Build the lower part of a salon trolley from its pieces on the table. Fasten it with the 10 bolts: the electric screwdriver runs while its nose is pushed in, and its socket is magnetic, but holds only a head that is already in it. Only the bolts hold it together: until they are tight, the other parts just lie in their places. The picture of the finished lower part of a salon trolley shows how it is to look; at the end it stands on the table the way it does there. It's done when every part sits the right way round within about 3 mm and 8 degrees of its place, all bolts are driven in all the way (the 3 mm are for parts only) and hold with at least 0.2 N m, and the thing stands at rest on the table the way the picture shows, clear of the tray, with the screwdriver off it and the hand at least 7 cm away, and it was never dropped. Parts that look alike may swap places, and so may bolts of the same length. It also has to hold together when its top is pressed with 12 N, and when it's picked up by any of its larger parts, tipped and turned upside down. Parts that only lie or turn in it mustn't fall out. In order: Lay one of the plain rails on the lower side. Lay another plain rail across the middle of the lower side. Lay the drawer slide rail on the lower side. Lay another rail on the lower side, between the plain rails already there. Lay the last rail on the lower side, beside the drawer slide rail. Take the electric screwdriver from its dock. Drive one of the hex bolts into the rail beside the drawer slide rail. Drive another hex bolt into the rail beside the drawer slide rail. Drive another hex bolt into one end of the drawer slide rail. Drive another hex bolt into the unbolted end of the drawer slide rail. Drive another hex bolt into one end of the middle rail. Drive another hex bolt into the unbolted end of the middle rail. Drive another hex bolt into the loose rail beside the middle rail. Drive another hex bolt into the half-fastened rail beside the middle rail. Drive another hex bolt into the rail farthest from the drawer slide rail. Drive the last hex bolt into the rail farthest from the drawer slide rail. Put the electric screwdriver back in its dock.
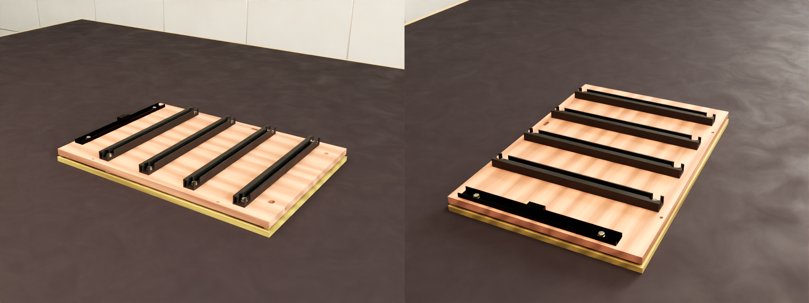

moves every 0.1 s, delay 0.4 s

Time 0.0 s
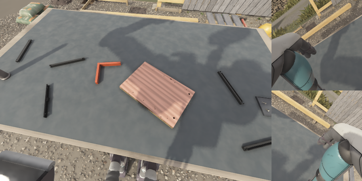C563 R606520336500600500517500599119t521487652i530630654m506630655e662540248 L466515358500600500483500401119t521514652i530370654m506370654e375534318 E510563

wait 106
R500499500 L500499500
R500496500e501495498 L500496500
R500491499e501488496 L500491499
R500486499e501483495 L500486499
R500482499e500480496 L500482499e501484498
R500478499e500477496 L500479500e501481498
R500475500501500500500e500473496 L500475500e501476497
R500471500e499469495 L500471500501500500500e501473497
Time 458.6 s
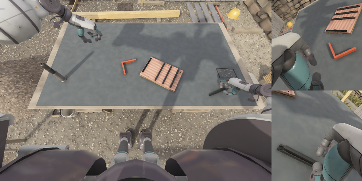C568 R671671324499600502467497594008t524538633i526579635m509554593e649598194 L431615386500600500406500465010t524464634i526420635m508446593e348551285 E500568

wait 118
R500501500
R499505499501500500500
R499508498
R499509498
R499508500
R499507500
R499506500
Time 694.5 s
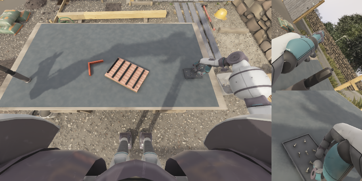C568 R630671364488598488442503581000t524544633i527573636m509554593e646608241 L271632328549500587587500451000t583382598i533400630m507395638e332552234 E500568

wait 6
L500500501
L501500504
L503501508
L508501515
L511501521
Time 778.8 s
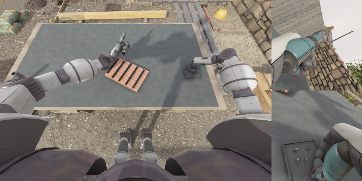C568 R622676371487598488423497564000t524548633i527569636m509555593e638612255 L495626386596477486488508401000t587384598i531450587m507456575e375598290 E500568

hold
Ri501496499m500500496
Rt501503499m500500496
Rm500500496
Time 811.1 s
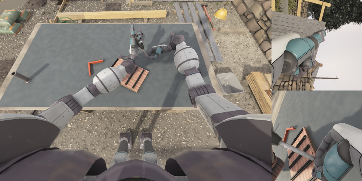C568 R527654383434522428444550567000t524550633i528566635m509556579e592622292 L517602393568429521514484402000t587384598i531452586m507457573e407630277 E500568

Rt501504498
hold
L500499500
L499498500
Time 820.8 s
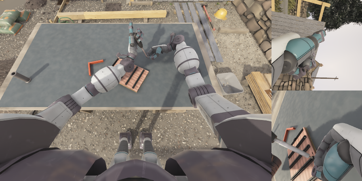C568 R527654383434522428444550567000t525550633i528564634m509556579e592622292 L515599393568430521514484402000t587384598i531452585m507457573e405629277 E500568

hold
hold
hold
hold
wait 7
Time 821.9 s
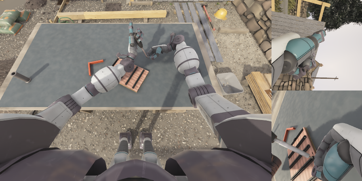C568 R527654383434522428444550567000t525550633i528564634m509556579e592622292 L515599393568430521514484402000t587384598i531452585m507457573e405629277 E500568

hold
R502499502 L499498500
R505498505i500498499 L497497500
R510497508500501499500t500502499i500499500m500499502 L493496496501500502500
R516496509501501497500t500497500i499504501m500498508 L488495491501500504500e481493495
R526493505505501495500t500494500i499508501m500500510 L482496485502501506500
R535491499508502492500i499508501m499501509 L478497480503501508500
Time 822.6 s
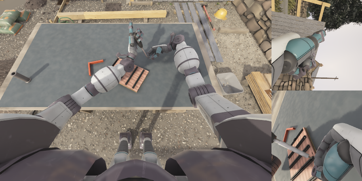C568 R528654384434522428444550567000t525550633i528564634m509556579e592622293 L515598393568430521514484402000t587384598i531452585m507457573e405629277 E500568

R543492491510503489500t499496500m499500507 L476500476503501509500
R547490487512504488500 L475500473503501509500
R550493485513504487500t500499500 L475501473503501509500
R551497483512504486500e544493464 L475503474503501509500
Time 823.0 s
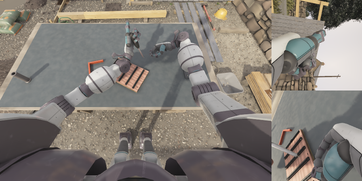C568 R538652386434531431449549571000t525546633i527571635m509555588e599619292 L508597387573435519515488402000t587384598i531452585m507457573e395625273 E500568

R551498484512504486500 L474504475504501509500
R551499485513503486500 L474505475504501509500
R551502483513503487500 L475507475503501509500
R551503483513504487500 L476509475503501509500i501500496
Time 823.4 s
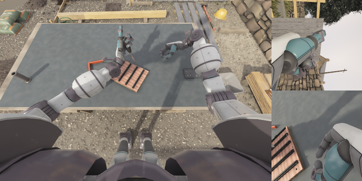C568 R559651381439555443463544582000t524544633i527573636m508554593e617618279 L498599376581444516515493401000t587383598i531452585m507457573e379619264 E500568

R550505482512504486500 L477509475503501509500
R548507483512504486500 L477509475503502509500
R547510484513503486500 L476510477503502508500
R545514484513503486500 L476510479504501508500
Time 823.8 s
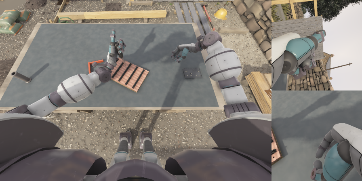C568 R582652375450576460476533591000t524544633i527573636m508554593e633614262 L487603365588455514515499401000t587383598i531452585m507457573e365610256 E500568

R546516484512504487500 L479512482503501507500
R546516485512504487500 L483513486502501506500
R540518487510503489500 L490515492
R530521489508502491500 L495517496501501502500
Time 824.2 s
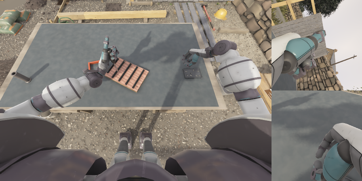C568 R603657369466591478486518597000t524544633i527573636m508554593e644609244 L477607355593466511514505401000t587383598i532452585m507457573e354599249 E500568

R519523493505502494500 L499517499
R510522497503501496500 L500513501
R504516499 L501509501
R501510500 L500506501
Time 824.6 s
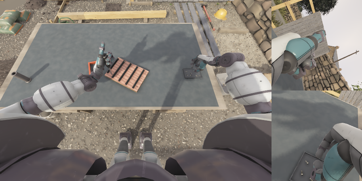C568 R619663365478597492492506600000t524544633i527573636m508554593e648607232 L472613351595471510513508401000t587383598i532452585m507457573e350595247 E500568

R500504500
hold
hold
hold
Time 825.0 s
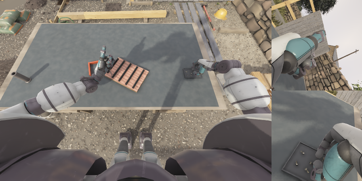C568 R623671364483598496494503600000t524544633i527573636m508554593e647608227 L472618350595471509512508401000t587383598i532452585m507457573e352597247 E500568

hold
hold
hold
hold
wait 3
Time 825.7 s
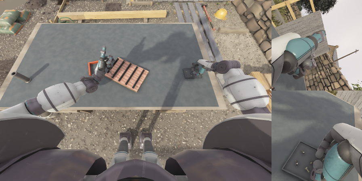C568 R623672364483599496494503600000t524544633i527573636m508554593e646609227 L472619351595471509512508401000t587383598i532452585m507457573e352597247 E500568

hold
hold
hold
hold
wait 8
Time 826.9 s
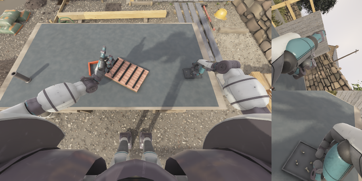C568 R623672364483599496494503600000t524544633i527573636m508554593e646609227 L472619351595471509512508401000t587383598i532452585m507457573e352597247 E500568

hold
hold
hold
hold
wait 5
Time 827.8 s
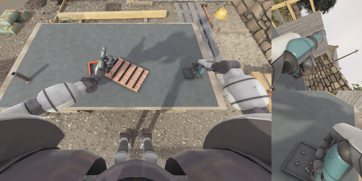C568 R623672364483599496494503600000t524544633i527573636m508554593e646609227 L472619351595471509512508401000t587383598i532452585m507457573e352597247 E500568

hold
hold
hold
hold
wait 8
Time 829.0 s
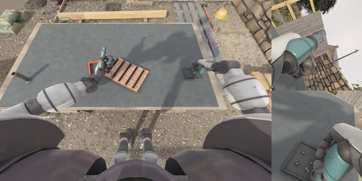C568 R623672364483599496494503600000t524544633i527573636m508554593e646609227 L472619351595471509512508401000t587383598i532452585m507457573e352597247 E500568

hold
L501501500
L502502499
L502502499
L501502499
L500503499
L500503499
L500502499
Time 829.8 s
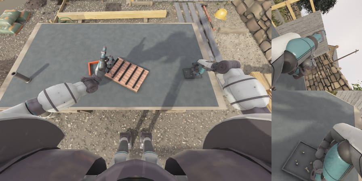C568 R623672364483599496494503600000t524544633i527573636m508554593e646609227 L473620350595471509512508401000t587383598i532452585m507457573e352597247 E500568

L500502500
L500502500
L500502499
L500502499
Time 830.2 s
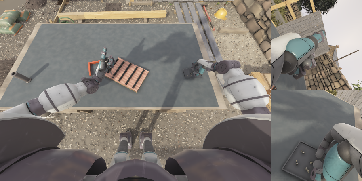C568 R623672364483599496494503600000t524544633i527573636m508554593e646609227 L473621350595471509512508401000t586383598i532452585m507457573e353598247 E500568

L500502500i500499495
L501501501
L501501500
L500502500
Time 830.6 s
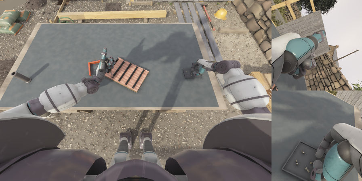C568 R623672364483599496494503600000t524544633i527573636m508554593e646609227 L473622350595471509512508401000t587383598i532452585m507457573e353598247 E500568

L500502500
L500501500
L500499500
hold
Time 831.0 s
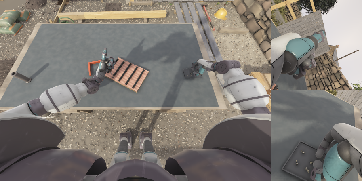C568 R623672364483599496494503600000t524544633i527573636m508554593e646609227 L473623350595471509512508401000t586383598i531452585m507457572e353599247 E500568

hold
hold
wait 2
L500500500
hold
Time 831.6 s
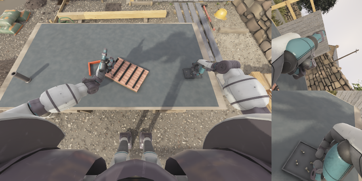C568 R623672364483599496494503600000t524544633i527573636m508554593e646609227 L473623350595471509512508401000t586383598i531452585m507457572e353599247 E500568

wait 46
L500500500
L501502500
L501503500
L501504500
L500504500
hold
L500503500
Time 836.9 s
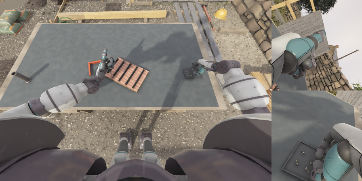C568 R623672364483599496494503600000t524544633i527573636m508554593e646609227 L473623350595471509512508401000t586383598i531452585m507457572e353599248 E500568

L501503500
hold
L500503500
hold
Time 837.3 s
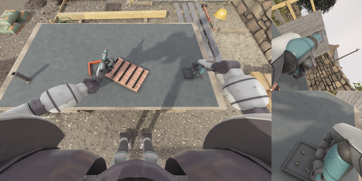C568 R623672364483599496494503600000t524544633i527573636m508554593e646609227 L473624350596472509512508401000t586383598i531452585m507457572e353599248 E500568

hold
hold
Le505510492
L499503500
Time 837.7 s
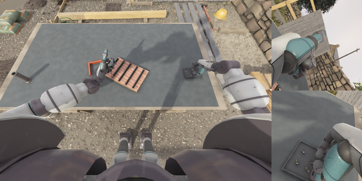C568 R623672364483599496494503600000t524544633i527573636m508554593e646609227 L474624350596473509512508401000t586383598i531452585m507457572e353599248 E500568

L499504499
hold
L500504500
L500504500
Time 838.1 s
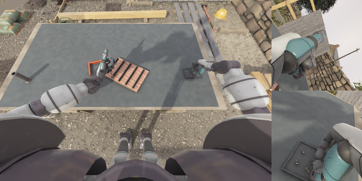C568 R623672364483598496494503600000t524544633i527573636m508554593e646609227 L474624350596473509512508401000t586383598i531452585m507457572e354601246 E500568

L500504500
L500504500
hold
L499504500
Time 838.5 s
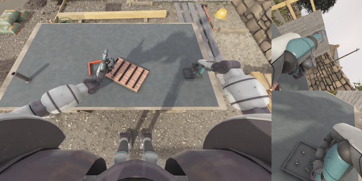C568 R623672364483599496494503600000t524544633i527573636m508554593e646608227 L473624350596473509512509401000t586383598i531452585m507457573e354601246 E500568

hold
L500504500
L500504500
hold
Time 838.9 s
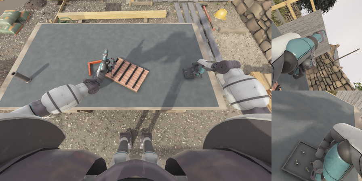C568 R623672364483599496494503600000t524544633i527573636m508554593e646609227 L474624350596473509512509401000t586383598i531452585m507457573e354601246 E500568

hold
hold
L500504500
hold
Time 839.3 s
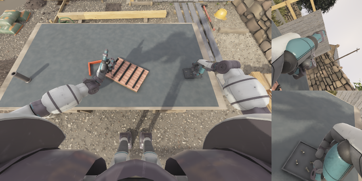C568 R623672364483599496494503600000t524544633i527573636m508554593e646609227 L473625350596473509512509401000t586383598i532452585m507457573e355601246 E500568

L499504500
R498503500500496500500 L499504500
R496507500500492500500
R497508500500494500500
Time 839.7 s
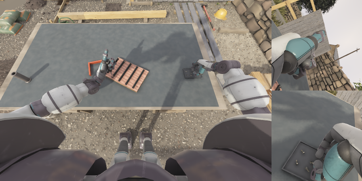C568 R623672364483599496494503600000t524544633i527573636m508554593e646609227 L474625350596473509512509401000t586383598i532452585m507457573e355601246 E500568

R499508501
R499506501
R499505501 L499504500
R500505501 Li500500495
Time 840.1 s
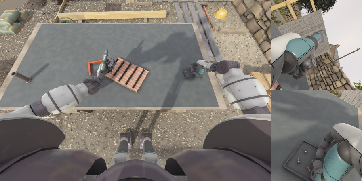C568 R622674364484599495487503599000t524544633i527573636m508554593e647608228 L473625350596473509512509401000t586383598i532452585m507457573e355601246 E500568

R500505500
R500504500 L500504500
hold
hold
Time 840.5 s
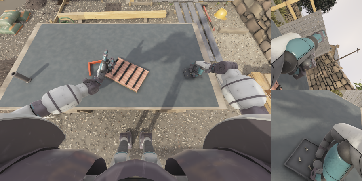C568 R622676364484599495486503599000t524544633i527573636m508554593e646609229 L473625350596473509512509401000t586383598i531452585m507457573e355601246 E500568

Rt500501500i500499500
Rt500505500i500496500
hold
R500503500i500496501
Rt499503501i500496501
Ri500496501
